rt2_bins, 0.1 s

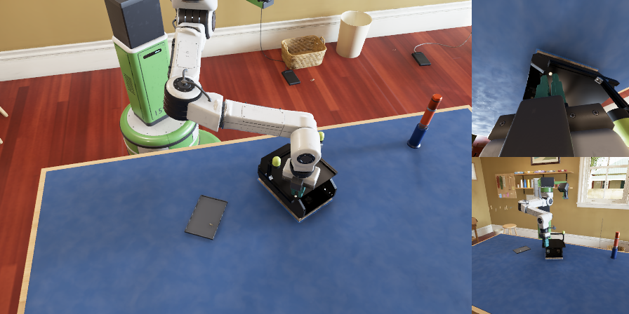R 886 -77 879, -5 11 -99, -92 -40 0, 10. Base. Camera 1266 -677 1819, -49 44 -75, 67 74 0

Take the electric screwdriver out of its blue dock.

0 128 128 128 128 128 128 224 128 128 128
